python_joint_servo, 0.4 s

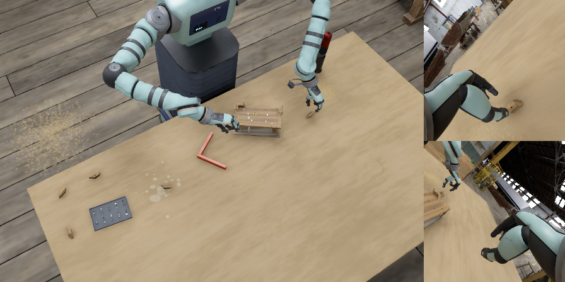R joints 79 78 -68 99 123 -31 -20, 599 -197 224, 28 27 -92, 56 74 38, 15, tips 12 20 104, 12 59 105, 5 37 63. L joints 108 56 -122 97 -141 53 -90, 602 229 64, 0 0 -100, -97 -24 0, 18, tips 12 -18 105, 13 -61 106, 5 -37 62. Torso joints 194. Base. Camera 1254 -688 1492, -44 27 -86, 53 85 0
right.servo_j([1.387, 1.365, -1.189, 1.733, 2.149, -0.536, -0.354])
right.gripper.move(0.015)
right.move_thumb(0.012, 0.020, 0.104)
right.move_index(0.012, 0.059, 0.105)
right.move_middle(0.005, 0.037, 0.063)
left.servo_j([1.877, 0.976, -2.122, 1.697, -2.464, 0.916, -1.579])
left.gripper.move(0.018)
left.move_thumb(0.012, -0.018, 0.105)
left.move_index(0.013, -0.061, 0.106)
left.move_middle(0.005, -0.037, 0.062)
torso.move(0.194)
base.move(0.000, 0.000, 0.000)

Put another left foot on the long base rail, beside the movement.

right.move_index(0.012, 0.058, 0.105)
right.move_middle(0.005, 0.036, 0.062)
left.servo_j([1.858, 0.973, -2.119, 1.688, -2.481, 0.898, -1.572])
